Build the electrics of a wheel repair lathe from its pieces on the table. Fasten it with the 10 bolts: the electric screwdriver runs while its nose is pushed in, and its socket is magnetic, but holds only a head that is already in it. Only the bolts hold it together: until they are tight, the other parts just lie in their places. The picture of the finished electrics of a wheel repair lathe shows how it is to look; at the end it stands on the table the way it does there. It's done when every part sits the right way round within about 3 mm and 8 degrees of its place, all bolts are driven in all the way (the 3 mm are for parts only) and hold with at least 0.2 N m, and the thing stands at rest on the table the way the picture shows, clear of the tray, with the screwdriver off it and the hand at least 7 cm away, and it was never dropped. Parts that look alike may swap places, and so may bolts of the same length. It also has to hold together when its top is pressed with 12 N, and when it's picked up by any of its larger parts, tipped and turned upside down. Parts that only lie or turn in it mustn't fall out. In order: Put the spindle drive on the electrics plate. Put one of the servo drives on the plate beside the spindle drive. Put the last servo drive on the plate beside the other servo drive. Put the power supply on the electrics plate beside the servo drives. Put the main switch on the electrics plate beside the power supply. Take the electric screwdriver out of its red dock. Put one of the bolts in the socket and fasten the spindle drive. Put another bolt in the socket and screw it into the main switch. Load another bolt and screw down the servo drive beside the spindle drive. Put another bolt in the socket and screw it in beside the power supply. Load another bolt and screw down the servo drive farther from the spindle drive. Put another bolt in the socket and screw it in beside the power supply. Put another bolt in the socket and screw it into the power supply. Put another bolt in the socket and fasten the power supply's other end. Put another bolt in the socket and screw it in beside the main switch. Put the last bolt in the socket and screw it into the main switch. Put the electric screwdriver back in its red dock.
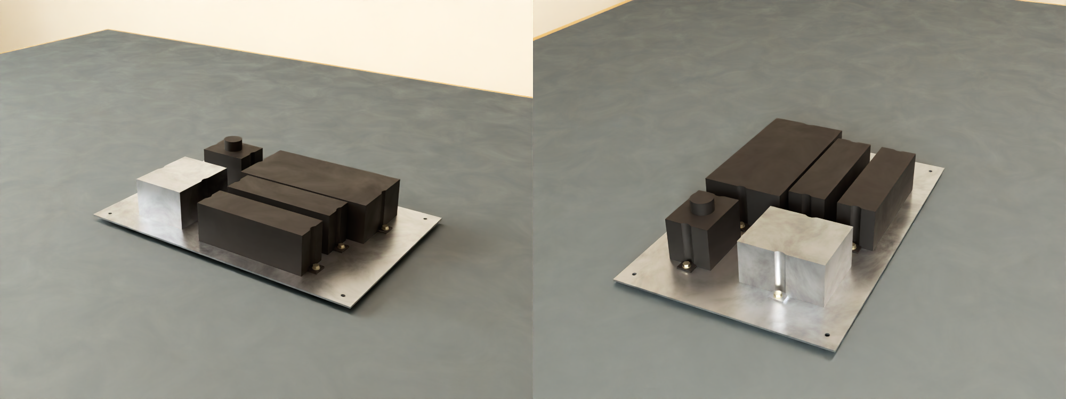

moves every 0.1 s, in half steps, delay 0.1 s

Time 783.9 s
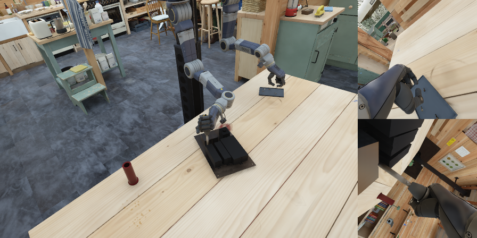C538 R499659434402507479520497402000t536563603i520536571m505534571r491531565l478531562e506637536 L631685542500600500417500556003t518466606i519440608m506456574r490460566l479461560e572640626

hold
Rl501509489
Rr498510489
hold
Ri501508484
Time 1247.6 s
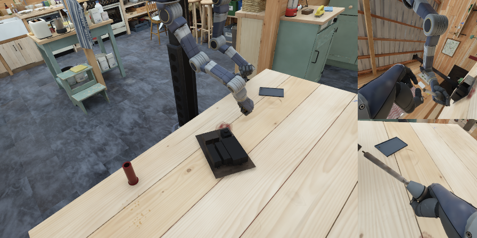C538 R566687492472590533595532494000t536563603i520536570m506534570r491531564l476537555e515629539 L579662535485523404537592516003t518466607i518440608m506456574r490460566l478461560e555640637

Rm499510491
hold
Rl503507496
Rr499509485
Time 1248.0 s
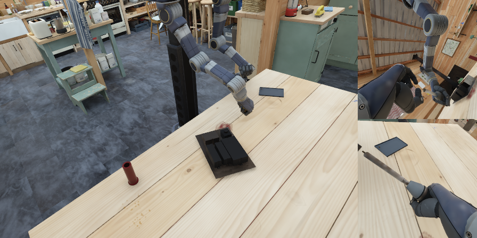C538 R566687492472590533595532494000t536563603i520536570m505534570r491531564l476537555e515629539 L579662535485523404537592516003t518466607i518440608m506456574r490460566l478461560e555640637

hold
hold
hold
hold
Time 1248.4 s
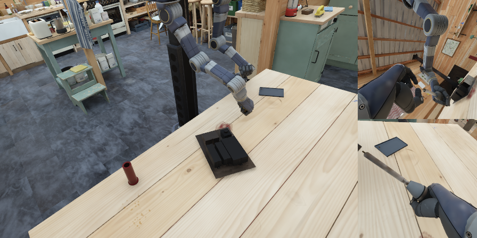C538 R566687492472590533595532494000t536563603i520536570m505534570r491531564l476537555e515629539 L579662535485523404537592516003t518466607i518440608m506456574r490460566l478461560e555640637

hold
hold
hold
hold
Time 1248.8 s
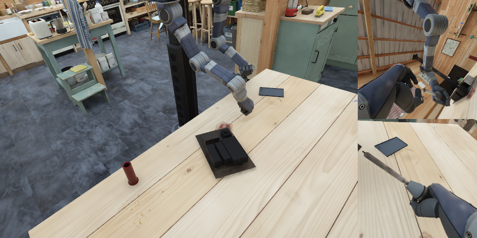C538 R566687492472590533595532494000t536563603i520536570m505534570r491531564l476537555e515629539 L579662535485523404537592516003t518466607i518440608m506456574r490460566l478461560e555640637

hold
hold
hold
hold
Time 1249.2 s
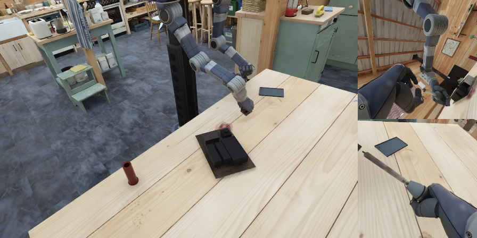C538 R566687492472590533595532494000t536563603i520536570m505534570r491531564l476537555e515629539 L579662535485523404537592516003t518466607i518440608m506456574r490460566l478461560e555640637

hold
Rm500510490
hold
hold
